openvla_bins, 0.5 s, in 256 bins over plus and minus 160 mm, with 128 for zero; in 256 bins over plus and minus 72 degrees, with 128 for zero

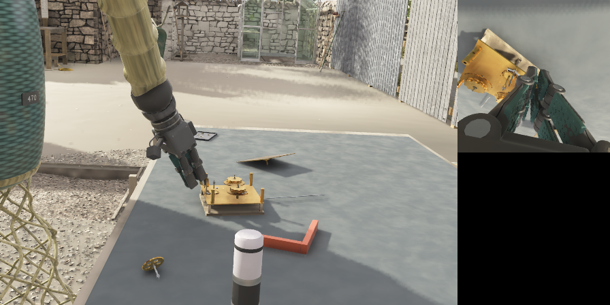R -81 56 1183, 36 79 49, -60 -20 77, 4. Camera 428, 5 -96 -26

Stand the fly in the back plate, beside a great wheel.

127 130 128 128 128 128 1
